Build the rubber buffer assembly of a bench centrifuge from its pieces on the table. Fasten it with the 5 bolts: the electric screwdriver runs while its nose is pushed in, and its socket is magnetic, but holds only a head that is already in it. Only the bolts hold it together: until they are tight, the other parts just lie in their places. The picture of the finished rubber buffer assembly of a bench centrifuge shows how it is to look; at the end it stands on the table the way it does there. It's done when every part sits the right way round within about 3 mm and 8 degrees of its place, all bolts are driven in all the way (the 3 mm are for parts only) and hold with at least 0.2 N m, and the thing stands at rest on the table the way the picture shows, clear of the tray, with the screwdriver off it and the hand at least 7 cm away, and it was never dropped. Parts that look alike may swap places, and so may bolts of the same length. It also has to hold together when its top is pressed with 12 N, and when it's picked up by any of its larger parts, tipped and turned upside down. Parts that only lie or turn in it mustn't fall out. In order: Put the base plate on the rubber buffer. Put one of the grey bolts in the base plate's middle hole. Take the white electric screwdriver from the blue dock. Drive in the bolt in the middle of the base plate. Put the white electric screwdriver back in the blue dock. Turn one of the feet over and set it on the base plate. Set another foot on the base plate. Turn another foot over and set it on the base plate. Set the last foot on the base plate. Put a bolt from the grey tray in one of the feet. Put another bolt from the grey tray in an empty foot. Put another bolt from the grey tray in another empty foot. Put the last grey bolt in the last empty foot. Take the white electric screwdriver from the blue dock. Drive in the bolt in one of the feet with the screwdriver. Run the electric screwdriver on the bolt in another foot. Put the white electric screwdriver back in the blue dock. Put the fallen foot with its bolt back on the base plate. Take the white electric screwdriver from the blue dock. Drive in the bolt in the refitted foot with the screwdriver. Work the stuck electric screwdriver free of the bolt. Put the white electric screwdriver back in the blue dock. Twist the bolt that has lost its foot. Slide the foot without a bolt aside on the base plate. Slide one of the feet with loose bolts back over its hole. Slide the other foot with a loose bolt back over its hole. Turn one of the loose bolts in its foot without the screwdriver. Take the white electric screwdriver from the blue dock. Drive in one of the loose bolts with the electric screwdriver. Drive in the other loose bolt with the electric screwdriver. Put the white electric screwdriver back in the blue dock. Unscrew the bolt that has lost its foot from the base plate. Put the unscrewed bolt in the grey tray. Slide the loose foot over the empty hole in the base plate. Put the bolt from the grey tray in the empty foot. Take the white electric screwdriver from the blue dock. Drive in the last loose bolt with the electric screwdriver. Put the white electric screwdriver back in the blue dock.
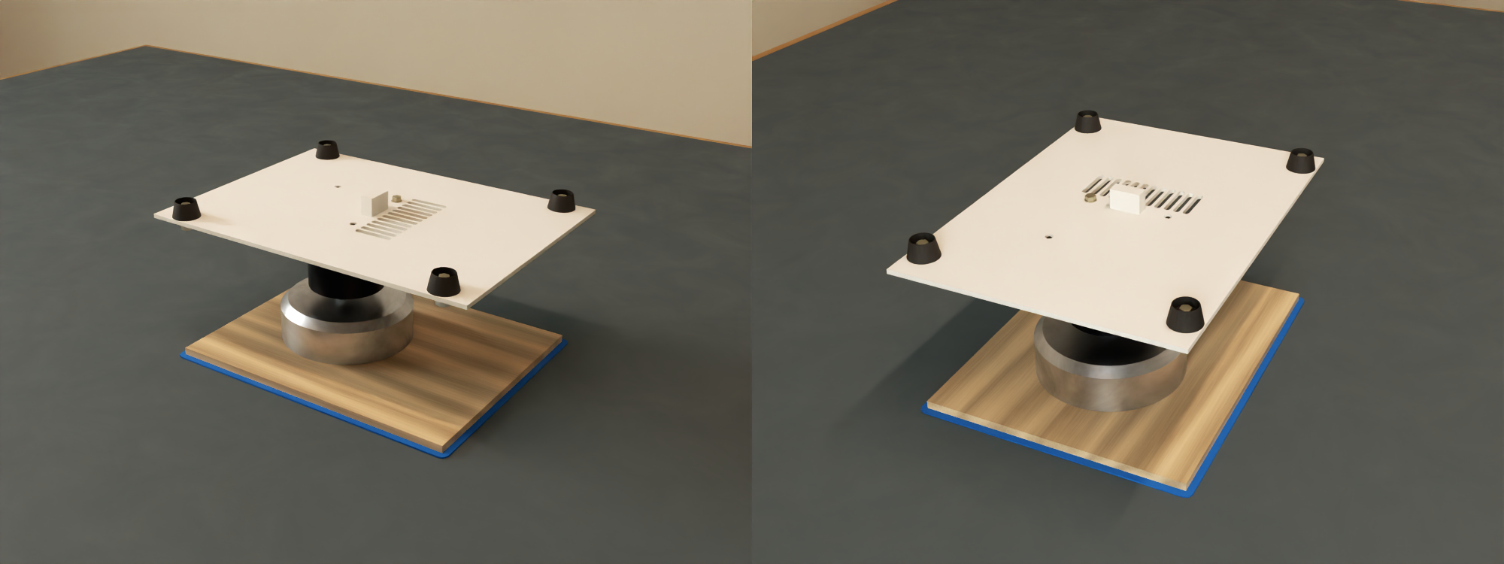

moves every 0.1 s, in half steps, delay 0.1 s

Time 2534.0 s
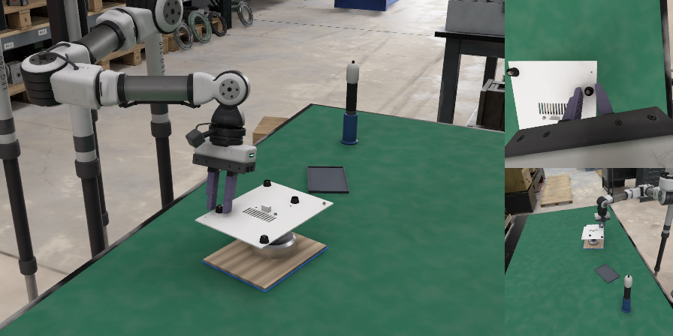C524 R480645523489597477411500545020e398587551

R500502500500500500496
hold
R500502500500500500496
hold
R500502500500500500496
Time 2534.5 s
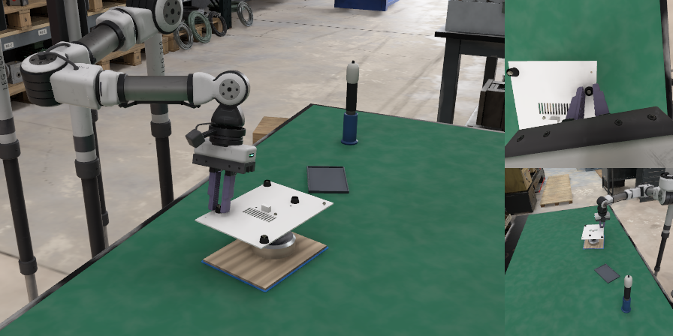C524 R480645523489597477411500545016e398587551

hold
R500502500500500500505
hold
hold
hold
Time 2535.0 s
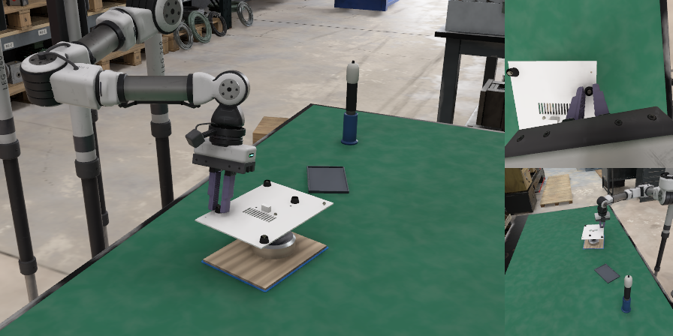C524 R480645523489597477411500545015e398587551

hold
hold
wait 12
R500498500
R502496501
R500490500
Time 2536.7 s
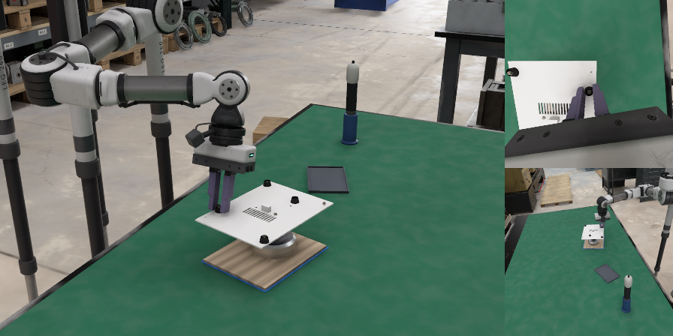C524 R480644523489597477411500545015e398587551

R495488496
R487488488
R480492480
R475496476
R475500476
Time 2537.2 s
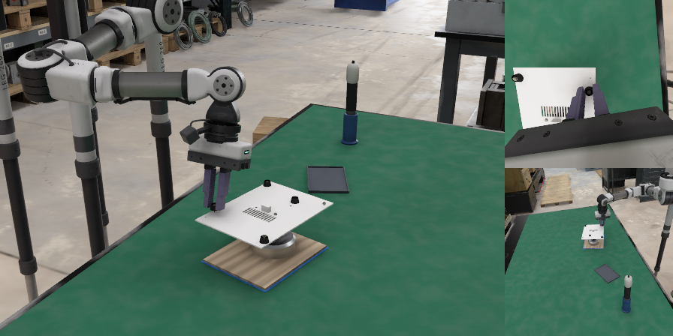C524 R476642520489597477411500545015e395585552

R482502481
R488504489
hold
hold
hold
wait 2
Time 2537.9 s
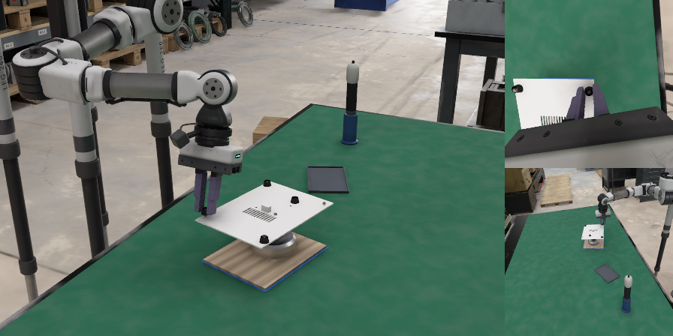C524 R474643517489597477411500545015e393585553

hold
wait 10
R500500497
hold
hold
R500502500
